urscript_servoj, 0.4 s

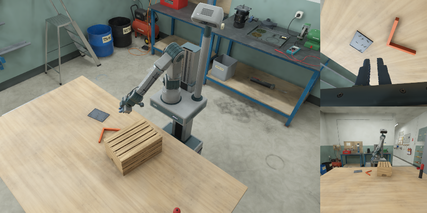R joints -47 24 -54 130 -36 29 65, 462 -125 210, 15 -59 -79, 62 68 -39, 13. Torso joints 506. Base. Camera 1187 840 1351, -56 -47 -68, -66 75 2
servoj([-0.8289, 0.4176, -0.9380, 2.2639, -0.6298, 0.5116, 1.1354])
rq_move(225)
set_torso([0.506])
set_base([0.000, 0.000, 0.0000])

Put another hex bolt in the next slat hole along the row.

servoj([-0.5793, 0.3864, -0.8994, 2.2117, -0.3443, 0.4505, 1.2347])
